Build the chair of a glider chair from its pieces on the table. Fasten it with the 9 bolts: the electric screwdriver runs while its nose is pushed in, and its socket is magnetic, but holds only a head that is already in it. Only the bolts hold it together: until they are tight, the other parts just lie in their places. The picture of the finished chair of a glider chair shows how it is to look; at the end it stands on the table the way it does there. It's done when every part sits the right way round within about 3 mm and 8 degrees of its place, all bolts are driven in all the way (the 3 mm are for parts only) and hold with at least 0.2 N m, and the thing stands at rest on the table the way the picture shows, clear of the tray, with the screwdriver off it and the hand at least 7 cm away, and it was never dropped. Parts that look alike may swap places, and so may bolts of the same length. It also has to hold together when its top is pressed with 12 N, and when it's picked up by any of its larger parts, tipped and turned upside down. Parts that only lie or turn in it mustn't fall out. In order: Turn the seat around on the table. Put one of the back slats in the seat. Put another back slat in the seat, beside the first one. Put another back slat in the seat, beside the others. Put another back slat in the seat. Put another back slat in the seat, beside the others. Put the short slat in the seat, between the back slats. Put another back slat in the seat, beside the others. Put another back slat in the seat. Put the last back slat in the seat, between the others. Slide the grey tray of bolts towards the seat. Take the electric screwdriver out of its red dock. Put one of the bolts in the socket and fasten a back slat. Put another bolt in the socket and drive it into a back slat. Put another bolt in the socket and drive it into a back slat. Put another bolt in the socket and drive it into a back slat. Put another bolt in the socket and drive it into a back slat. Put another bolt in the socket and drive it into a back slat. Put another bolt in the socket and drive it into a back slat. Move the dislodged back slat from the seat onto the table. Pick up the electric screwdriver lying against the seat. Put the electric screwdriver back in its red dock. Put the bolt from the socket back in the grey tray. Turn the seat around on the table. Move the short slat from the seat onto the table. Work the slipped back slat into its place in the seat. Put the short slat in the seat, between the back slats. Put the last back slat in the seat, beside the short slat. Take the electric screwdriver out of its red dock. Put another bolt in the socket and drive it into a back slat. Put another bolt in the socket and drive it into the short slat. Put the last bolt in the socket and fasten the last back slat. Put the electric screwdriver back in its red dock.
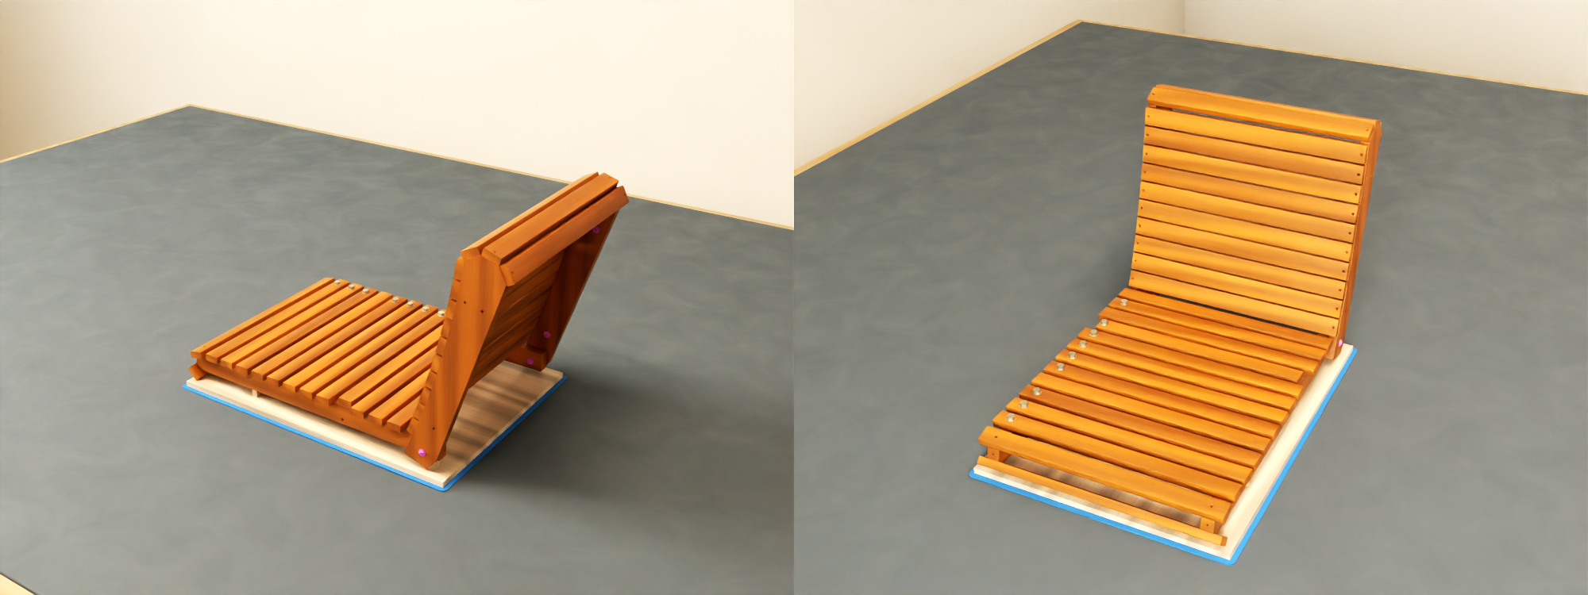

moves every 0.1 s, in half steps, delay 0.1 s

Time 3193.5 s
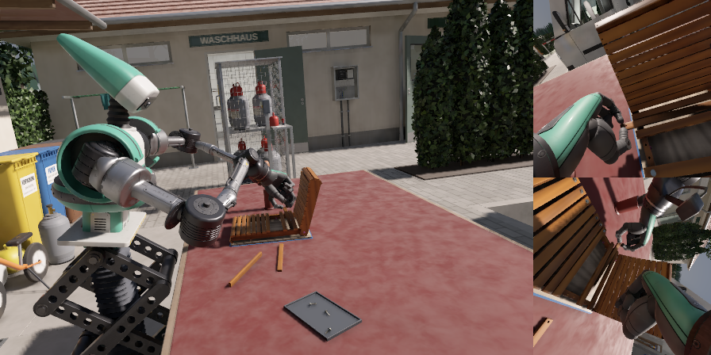C513 R514593539558578478521511597000t521544580i518546624m506543574r490540566l478538560e459569447 L511612585513595473402508480003t518467607i519443608m507455563r490457556l478458551e414543641

hold
hold
hold
hold
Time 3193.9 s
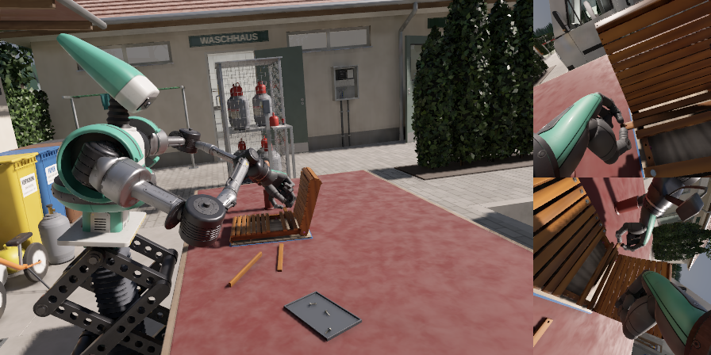C513 R514593539558578478521511597000t521544580i518546624m506543574r490540566l478538560e459569447 L511612585513595473402508480003t518467607i519443608m507455563r490457556l478458551e414543641

hold
hold
hold
hold
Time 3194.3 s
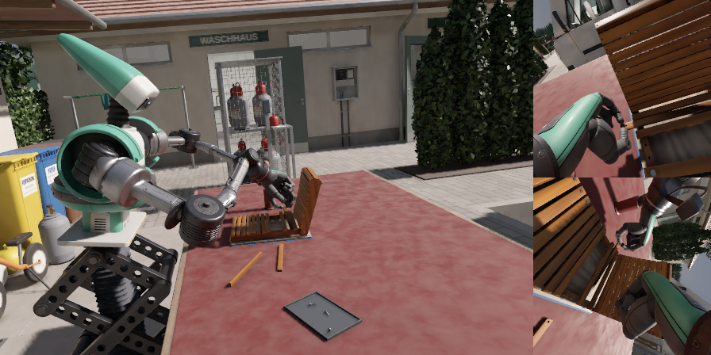C513 R514593539558578478521511597000t521544580i518546624m506543574r490540566l478538560e459569447 L511612585513595473402508480003t518467607i519443608m507455563r490457556l478458551e414543641

hold
Lt499495497
hold
hold
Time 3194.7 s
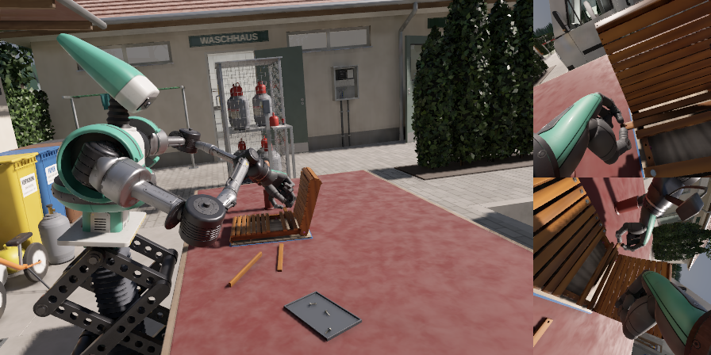C513 R514593539558578478521511597000t521544580i518546624m506543574r490540566l478538560e459569447 L511612585513595473402508480003t518467607i519443608m507455563r490457556l478458551e414543641

hold
hold
hold
hold
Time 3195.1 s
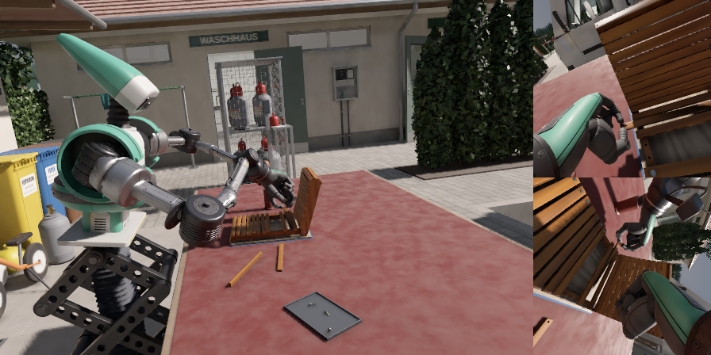C513 R514593539558578478521511597000t521544580i518546624m506543574r490540566l478538560e459569447 L511612585513595473402508480003t517467607i519443608m507455563r490457556l478458551e414543641

hold
Lt501496497
hold
hold
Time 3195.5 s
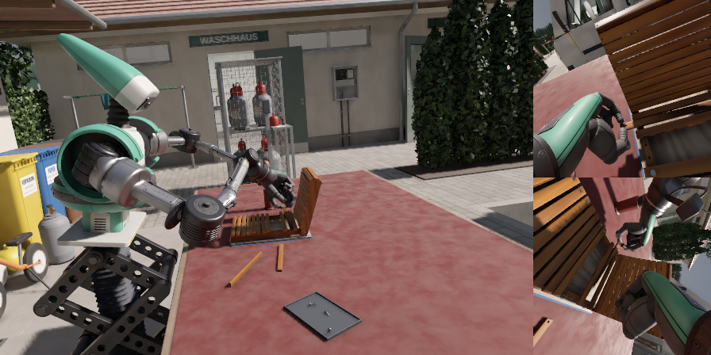C513 R514593539558578478521511597000t521544580i518546624m506543574r490540566l478538560e459569447 L511612585513595473402508480002t517466607i519443608m507455563r490457556l478458551e414543641

hold
hold
hold
hold
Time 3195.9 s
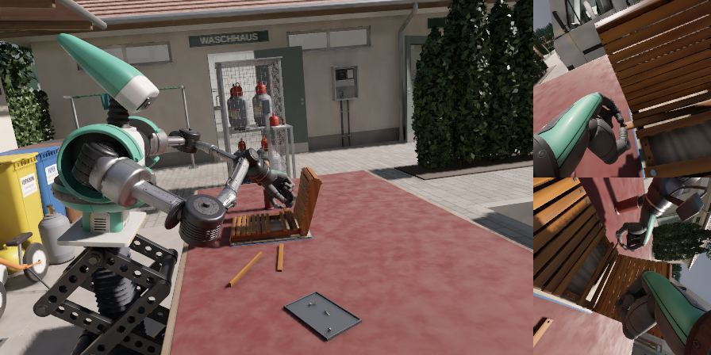C513 R514593539558578478521511597000t521544580i518546624m506543574r490540566l478538560e459569447 L511612585513595473402508480002t517466606i519443608m507455563r490457556l478458551e414543641

hold
hold
hold
hold
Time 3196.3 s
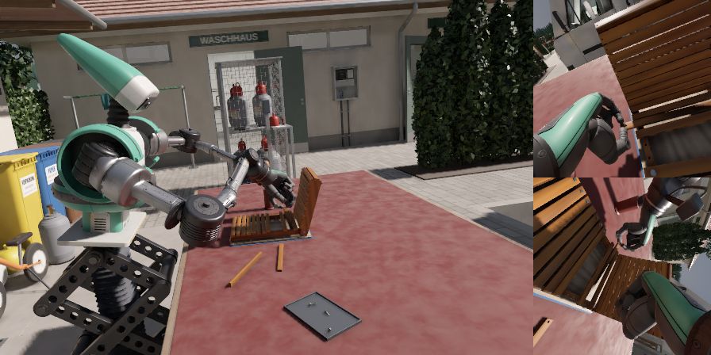C513 R514593539558578478521511597000t521544580i518546624m506543574r490540566l478538560e459569447 L511612585513595473402508480002t517466606i519443608m507455563r490457556l478458551e414543641

hold
hold
hold
hold
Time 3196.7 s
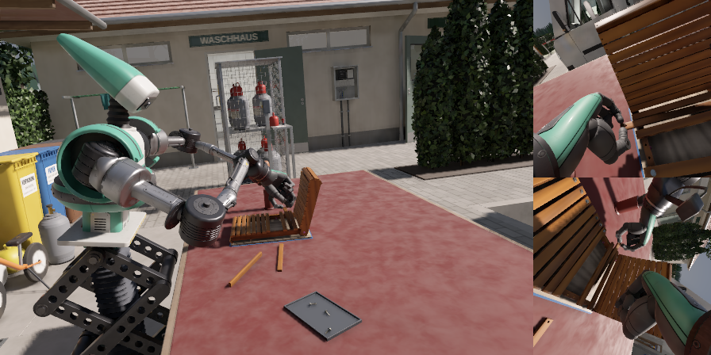C513 R514593539558578478521511597000t521544580i518546624m506543574r490540566l478538560e459569447 L511612585513595473402508480002t517466606i519443608m507455563r490457556l478458551e414543641

hold
hold
Li500504498
hold
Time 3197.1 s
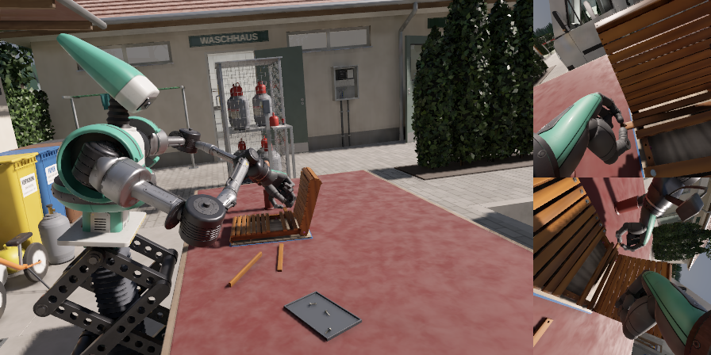C513 R514593539558578478521511597000t521544580i518546624m506543574r490540566l478538560e459569447 L511612585513595473402508480002t517466606i519443608m507455563r490457556l478458551e414543641

hold
hold
hold
hold
